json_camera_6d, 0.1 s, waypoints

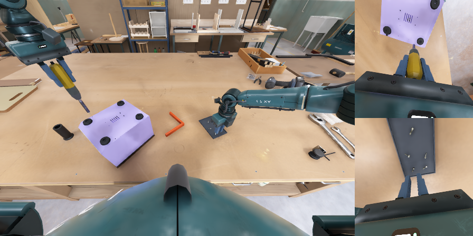R 216 64 621, 0 69 72, 89 -33 31, 17. L -383 -128 404, 0 70 72, -56 60 -58, 30. Base. Head 0 46. Camera 539, 0 -69 -72
{"right": {"position": [0.216, 0.064, 0.621], "rotation": [-0.454, -0.641, 0.619, 0.891, -0.328, 0.314], "gripper": 0.017}, "left": {"position": [-0.383, -0.128, 0.404], "rotation": [0.831, 0.399, -0.388, -0.557, 0.597, -0.577], "gripper": 0.030}, "base": [0.000, 0.000, 0.000], "head": [0.001, 0.803]}

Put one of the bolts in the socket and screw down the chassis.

{"right": {"position": [0.216, 0.065, 0.620], "rotation": [-0.454, -0.641, 0.619, 0.891, -0.327, 0.314], "gripper": 0.017}, "left": {"position": [-0.383, -0.121, 0.411], "rotation": [0.833, 0.391, -0.390, -0.553, 0.602, -0.577], "gripper": 0.000}, "base": [0.000, 0.001, 0.000], "head": [0.002, 0.801]}
